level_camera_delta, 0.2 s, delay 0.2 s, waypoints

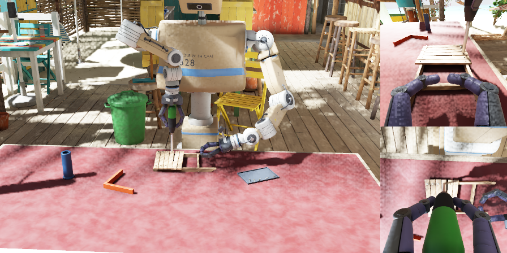R -77 668 1686, -2 100 0, 100 2 -6, 28, tips 0 -22 145, 0 22 146. L 46 774 1614, -94 34 0, 0 0 100, 12, tips 0 14 130, 0 -14 131. Base. Camera 828, 0 37 93, 100 0 0

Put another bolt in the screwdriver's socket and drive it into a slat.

R500500500500500500486t500526488i500461479 L500500501500501501499t500500500i500500500 B500501500
